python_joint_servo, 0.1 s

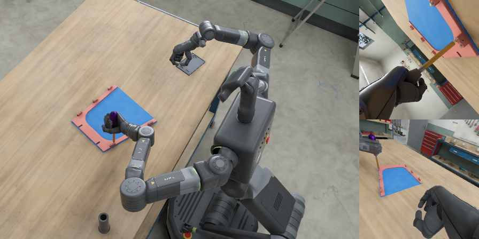R joints 82 78 -56 115 101 -66 22, 452 -274 194, -13 32 -94, 93 36 0, 0, tips 17 36 106, 19 58 108, 6 43 74, -10 40 66, -21 39 60. L joints 98 50 -104 123 -3 -69 5, 597 204 170, 83 55 -10, -53 83 16, 0, tips 36 -63 103, 20 -36 71, 5 -35 71, -9 -30 66, -21 -29 65. Torso joints 186. Base. Camera 1 1030 1631, 17 -57 -80, -89 -44 12
right.servo_j([1.429, 1.369, -0.980, 2.007, 1.755, -1.151, 0.377])
right.gripper.move(0.000)
right.move_thumb(0.017, 0.036, 0.106)
right.move_index(0.019, 0.058, 0.108)
right.move_middle(0.006, 0.043, 0.074)
right.move_ring(-0.010, 0.040, 0.066)
right.move_little(-0.021, 0.039, 0.060)
left.servo_j([1.711, 0.869, -1.818, 2.144, -0.045, -1.209, 0.091])
left.gripper.move(0.000)
left.move_thumb(0.036, -0.063, 0.103)
left.move_index(0.020, -0.036, 0.071)
left.move_middle(0.005, -0.035, 0.071)
left.move_ring(-0.009, -0.030, 0.066)
left.move_little(-0.021, -0.029, 0.065)
torso.move(0.186)
base.move(0.000, 0.000, 0.000)

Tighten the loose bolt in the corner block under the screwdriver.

right.move_index(0.018, 0.058, 0.108)
left.servo_j([1.711, 0.866, -1.815, 2.143, -0.038, -1.209, 0.091])
left.move_thumb(0.034, -0.065, 0.102)
left.move_index(0.021, -0.045, 0.057)
left.move_middle(0.006, -0.044, 0.054)
left.move_ring(-0.010, -0.043, 0.053)
left.move_little(-0.022, -0.039, 0.048)
